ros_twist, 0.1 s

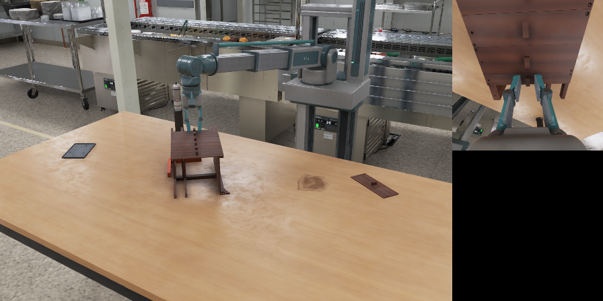R 910 -121 174, 0 1 -100, 64 -77 -1, 26. Base. Camera 2147 845 763, -76 -51 -40, -55 84 -3

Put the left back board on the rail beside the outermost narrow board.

twist: {linear: {x: -0.004, y: 0.003, z: 0.050}, angular: {x: 0.00, y: 0.00, z: 0.00}}
gripper: {position: 0.026}
cmd_vel: {linear: {x: 0.000, y: 0.000}, angular: {z: 0.00}}
